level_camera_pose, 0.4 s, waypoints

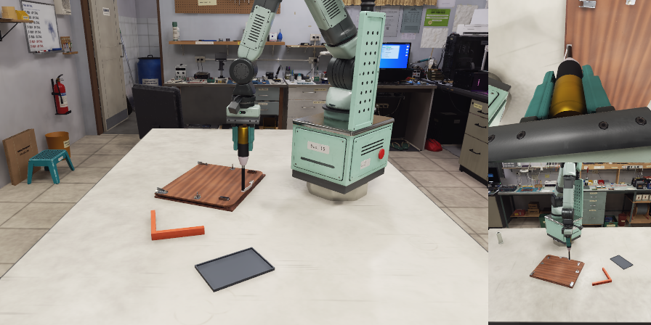R 0 322 1079, 0 100 -1, -99 0 12, 34. Camera 487, 0 33 94, 100 -1 0
R500581520500600499401500512034

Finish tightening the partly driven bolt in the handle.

R500580520500600499400500506000
